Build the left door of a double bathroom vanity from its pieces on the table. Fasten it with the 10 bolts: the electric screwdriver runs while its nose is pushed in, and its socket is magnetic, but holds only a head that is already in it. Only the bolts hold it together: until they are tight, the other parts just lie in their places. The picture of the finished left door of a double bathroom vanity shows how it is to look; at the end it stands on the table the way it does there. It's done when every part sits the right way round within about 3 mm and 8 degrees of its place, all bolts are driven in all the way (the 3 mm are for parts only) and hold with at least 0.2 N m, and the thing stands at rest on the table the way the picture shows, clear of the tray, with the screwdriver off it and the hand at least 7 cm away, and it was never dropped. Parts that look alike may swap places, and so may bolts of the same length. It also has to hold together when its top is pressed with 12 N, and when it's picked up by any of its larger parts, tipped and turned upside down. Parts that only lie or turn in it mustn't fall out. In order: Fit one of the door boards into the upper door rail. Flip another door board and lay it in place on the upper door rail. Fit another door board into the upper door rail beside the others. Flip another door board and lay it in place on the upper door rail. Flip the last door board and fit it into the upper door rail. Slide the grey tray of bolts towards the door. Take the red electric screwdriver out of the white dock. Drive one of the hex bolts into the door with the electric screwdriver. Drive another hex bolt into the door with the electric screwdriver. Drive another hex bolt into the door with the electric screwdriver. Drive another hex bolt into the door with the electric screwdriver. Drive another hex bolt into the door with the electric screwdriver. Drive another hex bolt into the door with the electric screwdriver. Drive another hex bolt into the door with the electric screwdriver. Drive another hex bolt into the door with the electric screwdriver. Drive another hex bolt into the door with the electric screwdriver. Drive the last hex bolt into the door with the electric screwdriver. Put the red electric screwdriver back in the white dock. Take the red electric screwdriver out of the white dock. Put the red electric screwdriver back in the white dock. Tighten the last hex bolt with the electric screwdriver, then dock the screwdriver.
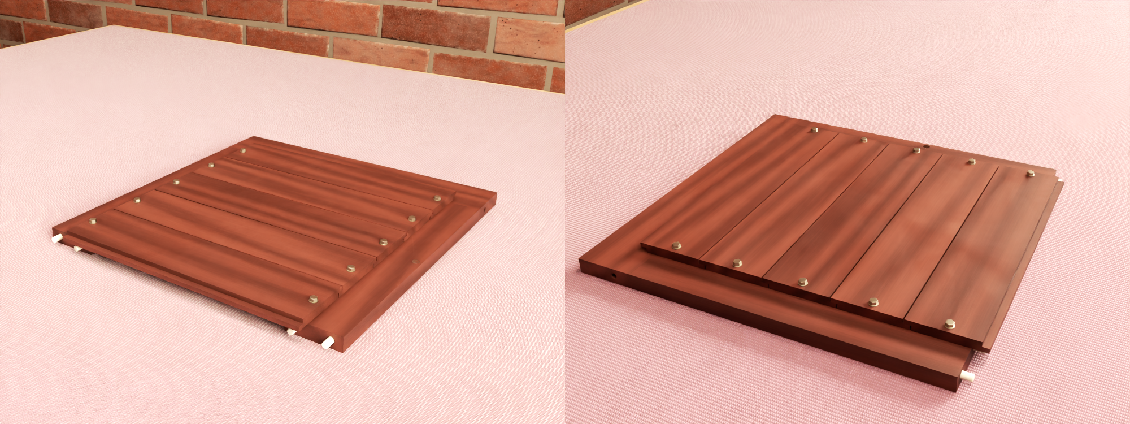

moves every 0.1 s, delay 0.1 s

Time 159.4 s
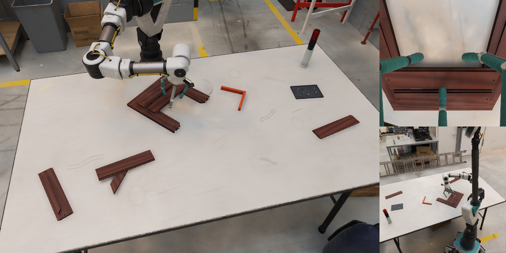C549 R477746514483598513409489460080t500454699i540523699m460523699e403683502

R487505511
R490504507
R492501506
R492499505
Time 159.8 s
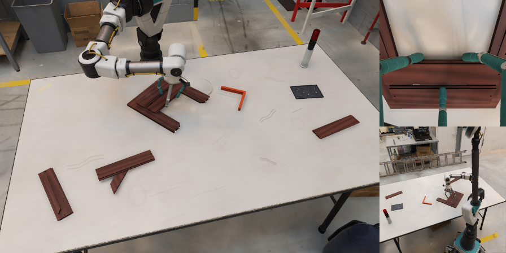C549 R473748517483598513409489460080t500454699i540523699m460523699e398683503

R492499504
R493499504
R495499504
R496499504
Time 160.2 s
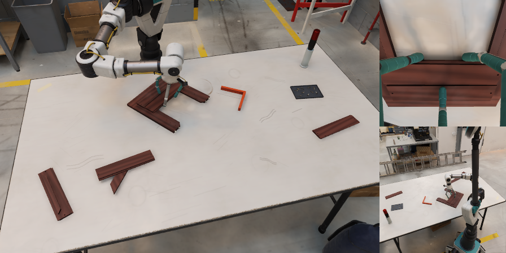C549 R471748518483598513409489460080t500454699i540523699m460523699e395683504

R497499503
hold
hold
hold
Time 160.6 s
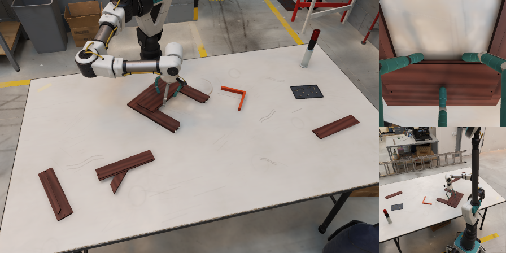C549 R470748519483598513409489460080t500454699i540523699m460523699e395683504

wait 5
R500498502
R501492501
R503485500
R498480503
R490478508
R480481515
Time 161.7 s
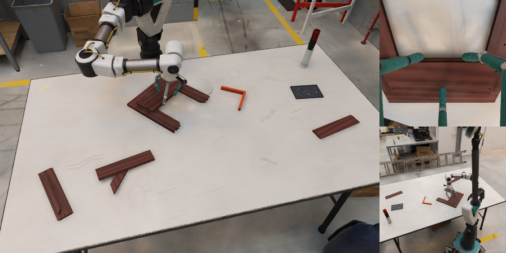C549 R470744519483598513409489460080t500454699i540523699m460523699e394681504

R475486518
R479493516
hold
hold
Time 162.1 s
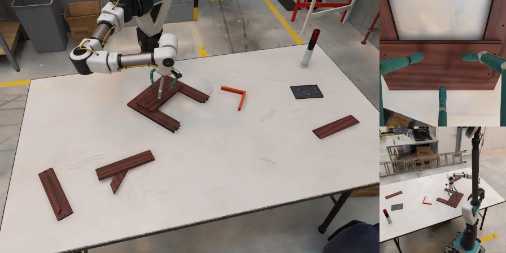C549 R464740523483598513409489460080t500454699i540523699m460523699e389680505

hold
hold
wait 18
R501498503t500502500i499499500m502499500
R507498510497502502500t500507500i492495500m508496500
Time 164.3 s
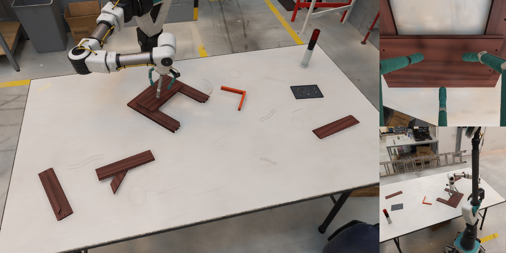C549 R462740524483598513409489460080t500454699i540523699m460523699e388680505

R514499520495505504500t500515498i481489497m519489497e525495494
R523499532491508507500t500529494i465480491m535480491e545488490
R530500541489511509500t500532491i463478487m537478487e561480490
R533499546487512509500t500489503i514508504m486508504e574475492
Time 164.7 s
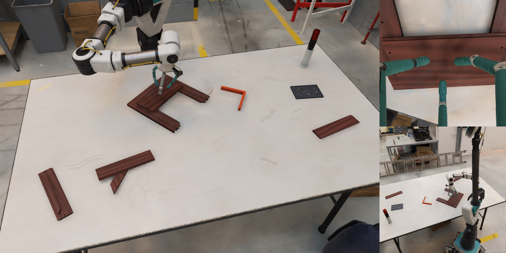C549 R467740530479597509407483466019t500479695i511507693m489507693e401677502

R534499547486512509500t500485506i521512509m479512509e579471497
R530499543487511508500t500481505i523514507m477515507e573470502
R524499536489509506500t500495501i508505501m492505501e562472506
R515499523493506504500
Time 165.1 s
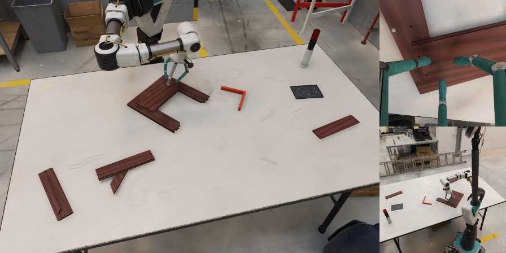C549 R476740542470595499407470480050t500468699i527515699m473515699e420670501

R507500512
hold
hold
hold
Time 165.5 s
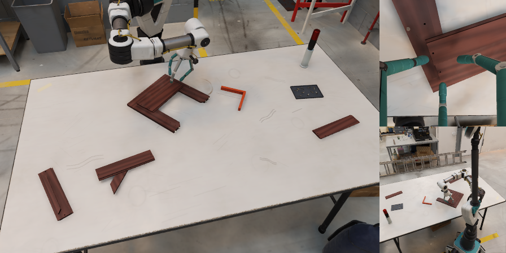C549 R480740547466594495407466487059t500464700i531518699m469518699e431666502

hold
hold
hold
hold
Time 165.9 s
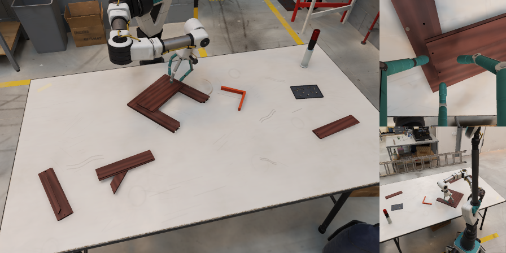C549 R480740547466594495407466487059t500464700i531518699m469518699e431666502

hold
hold
hold
hold
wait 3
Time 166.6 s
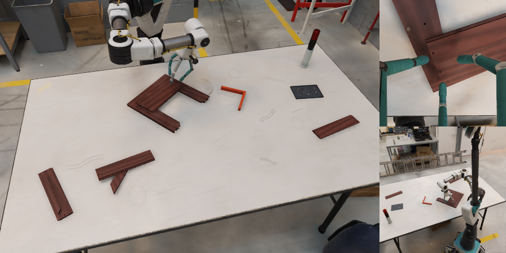C549 R480740547466594495407466487059t500464700i531518699m469518699e431666502

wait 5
R500501501e499498500
R500505501e499496500
R500509501e499494500
R500511501
R499509500e498496500
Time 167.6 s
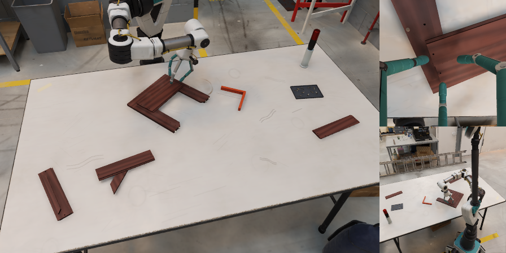C549 R480742547466594495407466487059t500464700i531518699m469518699e431665502

R499506499
R498503498
hold
R498499499
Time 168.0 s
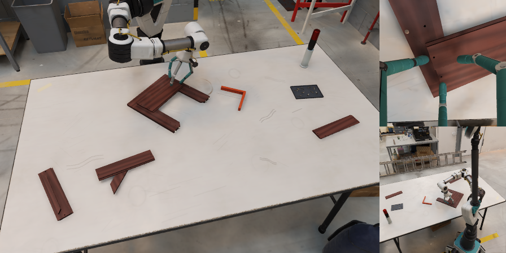C549 R480744546466594495407466487059t500464700i531518699m469518699e431663502

hold
hold
R500499501
hold
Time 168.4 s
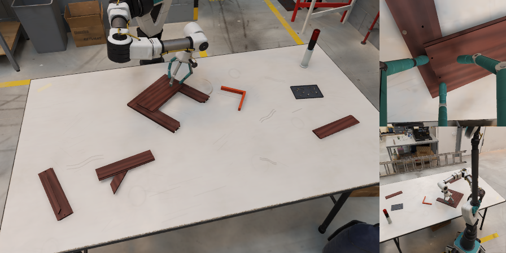C549 R479745545466594495407466487059t500464700i531518699m469518699e430663502

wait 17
R501494503
R503489505
R503480505
R502475505
R501478503
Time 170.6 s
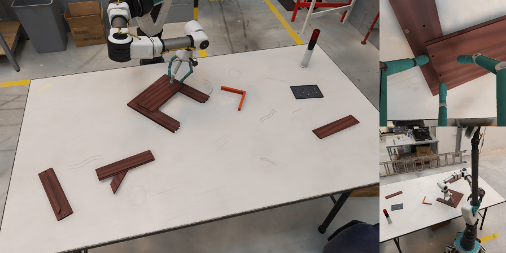C549 R480742546466594495407466487059t500464700i531518699m469518699e431662502

hold
hold
hold
hold
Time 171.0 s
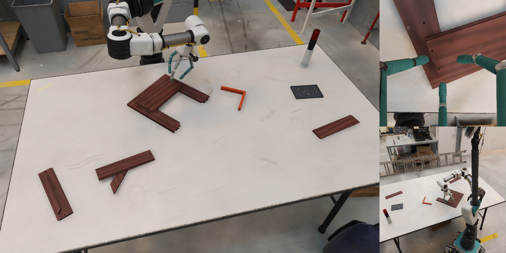C549 R480737547466594495407466487059t500464700i531518699m469518699e431660502

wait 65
R499499500t500498500i502501500m498501500
R494500493502498498500
R488502483505496497500t500498500m498501500
R480504471509493494500t500496500i503502500m497502500
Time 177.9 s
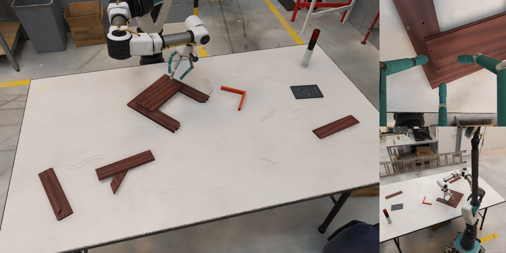C549 R480737546467594495407466486062t500462700i533519699m467519699e430660502

R473507462512490493500t500497500i502501500
R470508457514488491500t500495500i505503500m495503500e419513500
R469508457513487490500t500498500i502501500m498501500
R472506462512489491500t500495500i505503500m496502500
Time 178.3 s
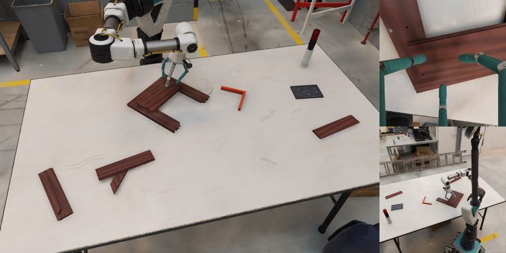C549 R473739536474596504407476474070t500458700i536521699m464521699e410664501

R477505469509491493500i503502500
R486503481506494495500
R494501491
hold
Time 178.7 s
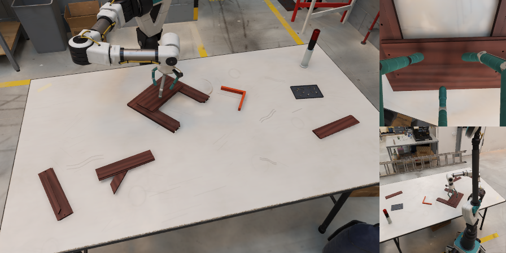C549 R465742525482598513408488462079t500454700i540523699m461523699e391667504

hold
hold
hold
hold
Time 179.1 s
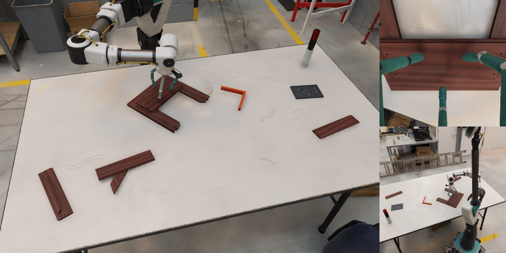C549 R465742525483598513409489460079t500454700i540523699m460523699e390667504

hold
hold
hold
hold
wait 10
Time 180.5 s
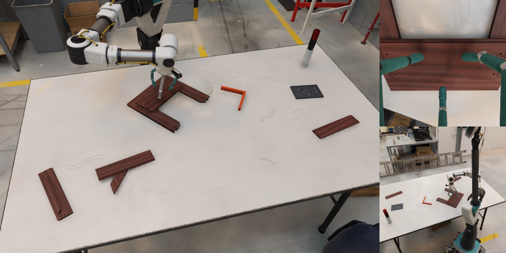C549 R465742525483598513409489460079t500454700i540523699m460523699e390667504

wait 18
R500500501
R500502500
R499505500
R499506499
R499506499
hold
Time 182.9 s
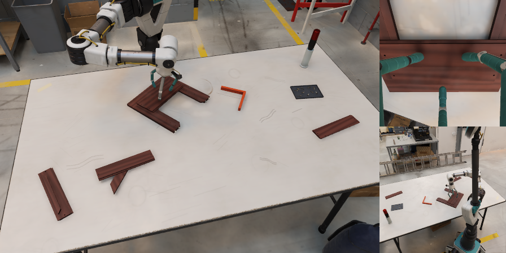C549 R464743524483598513409489460079t500454700i540523699m460523699e389668504

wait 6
R500500502
hold
R500501502
R500501501
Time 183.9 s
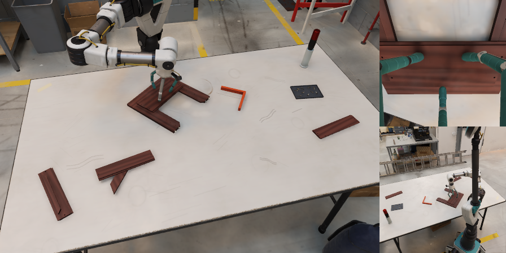C549 R464745524483598513409489461079t500454700i540523699m460523699e389668504

R500502501
R500501501
hold
R500501500i501499501
hold
R500500499
hold
